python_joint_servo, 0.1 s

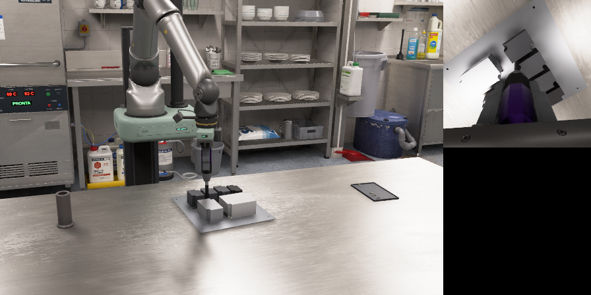R joints 9 40 25 111 -24 36 -34, 504 104 149, -3 2 -100, -92 39 4, 31. Torso joints 584. Base. Camera 1755 -285 595, -90 31 -29, 32 95 2
arm.servo_j([0.150, 0.690, 0.445, 1.940, -0.425, 0.633, -0.602])
arm.gripper.move(0.031)
torso.move(0.584)
base.move(0.000, 0.000, 0.000)

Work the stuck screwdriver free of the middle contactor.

arm.servo_j([0.157, 0.693, 0.451, 1.938, -0.420, 0.637, -0.610])
arm.gripper.move(0.021)
